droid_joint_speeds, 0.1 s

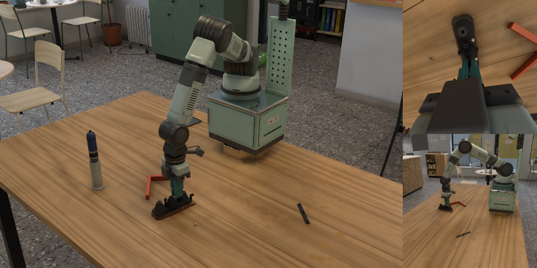R joints -24 55 -13 101 24 27 4, 474 86 60, -1 0 -100, -17 -99 0, 8. Camera 1294 986 883, -65 -62 -45, -69 73 -1

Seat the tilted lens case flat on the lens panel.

[0.00, 0.00, 0.00, 0.00, 0.00, 0.00, 0.00, 1.00]
